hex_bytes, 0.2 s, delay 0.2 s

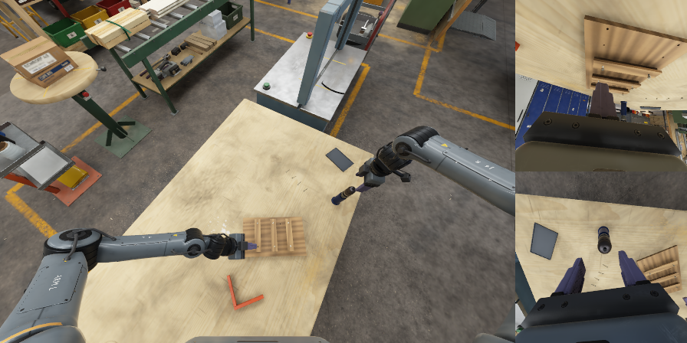R 435 675 278, 1 100 0, -27 1 -96, 62. L -21 832 34, 66 75 3, -3 -1 100, 0. Base. Head 0 64. Camera 930, 0 90 44, 100 0 0

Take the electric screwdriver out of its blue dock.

7FF82B976800800800577800800800800800800FFF800800800800800
